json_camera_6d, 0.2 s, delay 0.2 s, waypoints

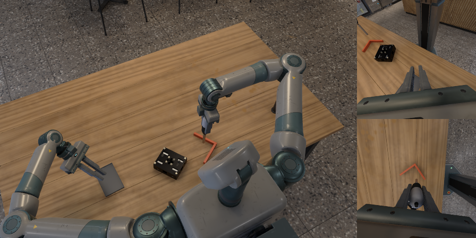R 122 36 1380, 0 56 83, 29 79 -54, 35. L -326 239 1312, 64 61 48, -32 77 -55, 15. Base. Camera 1403, 1 -56 -83
{"right": {"position": [0.122, 0.036, 1.380], "rotation": [0.956, -0.240, 0.166, 0.292, 0.792, -0.536], "gripper": 0.035}, "left": {"position": [-0.326, 0.239, 1.312], "rotation": [0.700, -0.200, -0.685, -0.321, 0.770, -0.552], "gripper": 0.015}, "base": [0.000, 0.000, 0.000]}

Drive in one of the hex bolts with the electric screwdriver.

{"right": {"position": [0.041, 0.092, 1.368], "rotation": [0.954, -0.249, 0.170, 0.301, 0.786, -0.540], "gripper": 0.025}, "left": {"position": [-0.326, 0.240, 1.312], "rotation": [0.701, -0.200, -0.685, -0.320, 0.770, -0.552], "gripper": 0.015}, "base": [0.000, 0.000, 0.000]}
